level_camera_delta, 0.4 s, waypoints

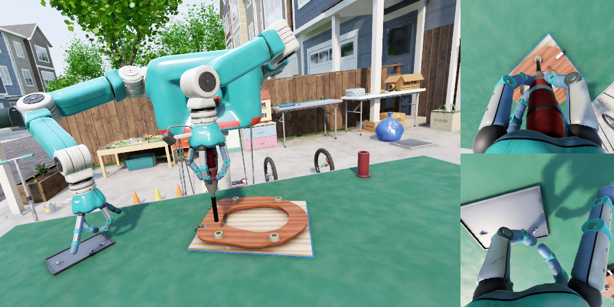R -408 339 600, 7 100 -1, 98 -7 -16, 7, tips 0 -10 111, 96 0 109, 0 10 111, -91 0 113. L -69 191 547, -2 100 -1, -98 -2 21, 27, tips 0 24 122, 16 0 122, 0 -17 122, -24 0 122. Base. Camera 382, -3 25 97, 99 12 0

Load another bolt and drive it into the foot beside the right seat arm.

R499502500t500500500i501500500m500500500r496500496 L500499500500500500485t500470480i466501474m497537470r542501468 B500500500
